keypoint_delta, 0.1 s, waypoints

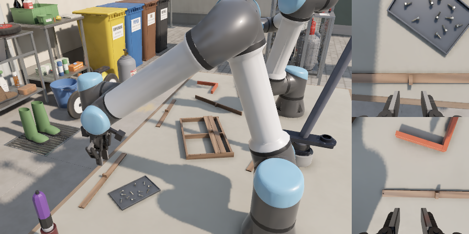R 342 543 1616, -1 100 -1, 7 1 100, 30. L -266 600 846, 0 100 0, -29 0 -96, 30. Camera 1454, -1 47 88, 100 2 0

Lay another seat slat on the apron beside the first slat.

R516514543505500502500499502 L500500501500500498500500498
